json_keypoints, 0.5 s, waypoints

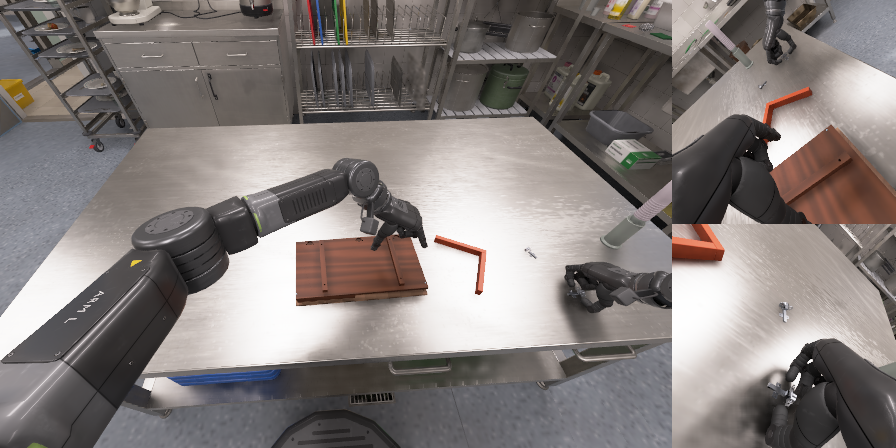R 380 -607 -4, 0 0 -100, 100 1 0, 17, tips 17 24 106, 17 70 107, 6 43 74, -10 41 66, -21 39 59. L 483 -183 92, -1 -6 -100, 4 100 -6, 72, tips 15 12 123, 15 -105 124, 6 -44 74, -10 -40 66, -21 -39 59. Base. Camera 99 -9 603, 67 -4 -74, -6 -100 0
{"right": {"points": [380.0, -607.3, 116.1, 361.2, -607.4, -3.8, 398.4, -607.1, -3.9], "thumb": [16.7, 24.3, 106.2], "index": [17.2, 69.6, 107.4], "middle": [6.0, 43.4, 74.2], "ring": [-9.9, 40.6, 65.8], "little": [-21.1, 38.8, 59.4]}, "left": {"points": [484.4, -176.8, 211.6, 485.3, -137.6, 89.2, 481.2, -229.3, 94.4], "thumb": [14.9, 12.4, 122.8], "index": [15.2, -105.1, 123.9], "middle": [6.0, -43.9, 74.3], "ring": [-10.2, -40.5, 65.6], "little": [-21.1, -39.3, 59.2]}, "base": [0.0, 0.0, 0.000]}

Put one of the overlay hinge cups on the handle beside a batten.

{"right": {"points": [380.0, -607.3, 116.0, 364.8, -607.2, -3.9, 394.6, -607.0, -4.0], "thumb": [17.7, 29.3, 106.2], "index": [17.2, 64.6, 107.5], "middle": [6.0, 43.5, 74.0], "ring": [-9.9, 40.6, 65.9], "little": [-21.1, 38.9, 59.2]}, "left": {"points": [484.5, -177.2, 211.5, 485.5, -138.1, 89.1, 481.3, -229.7, 94.3], "thumb": [14.9, 11.7, 123.1], "index": [15.5, -105.5, 123.5], "middle": [6.0, -43.8, 74.3], "ring": [-10.2, -40.4, 65.7], "little": [-21.0, -39.3, 59.3]}}
